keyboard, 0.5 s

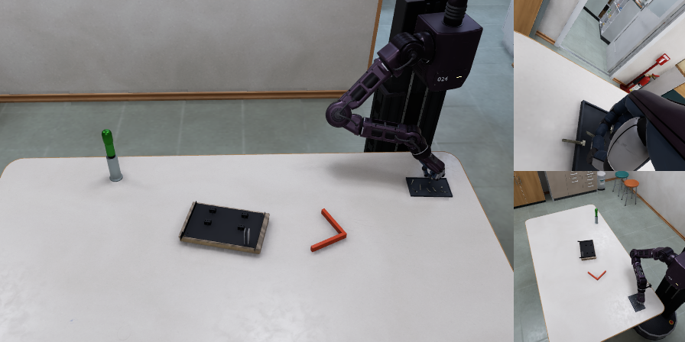R 644 1311 1448, 4 100 -3, 92 -5 -40, 0, tips 15 34 90, 16 45 91, 6 37 57, -8 35 51, -18 34 46. Base. Camera 1328, 0 66 75, 100 -1 0

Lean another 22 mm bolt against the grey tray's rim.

> a16 r1 w3 k6 q16 l1
